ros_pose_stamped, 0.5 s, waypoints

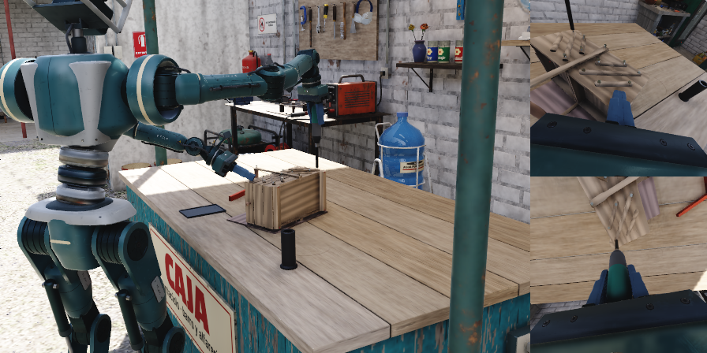R 603 -488 330, 13 -10 -99, 58 81 -1, 32. L 421 -312 169, 12 -87 -47, -99 -13 -1, 0. Base. Camera -1197 -972 599, 91 34 -24, 35 -94 -3
right_pose: {position: {x: 0.6035, y: -0.4875, z: 0.3305}, orientation: {x: 0.305, y: 0.949, z: -0.028, w: 0.078}}
right_gripper: {position: 0.0320}
left_pose: {position: {x: 0.4212, y: -0.3118, z: 0.1685}, orientation: {x: 0.644, y: -0.565, z: 0.390, w: 0.337}}
left_gripper: {position: 0.0000}
base: {forward: 0.0000, left: 0.0000, turn_left: 0.000}

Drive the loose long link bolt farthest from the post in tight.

right_pose: {position: {x: 0.6003, y: -0.4881, z: 0.3293}, orientation: {x: 0.305, y: 0.949, z: -0.025, w: 0.080}}
right_gripper: {position: 0.0000}
left_pose: {position: {x: 0.4213, y: -0.3120, z: 0.1676}, orientation: {x: 0.645, y: -0.566, z: 0.389, w: 0.336}}
base: {forward: 0.0002, left: 0.0001, turn_left: 0.000}
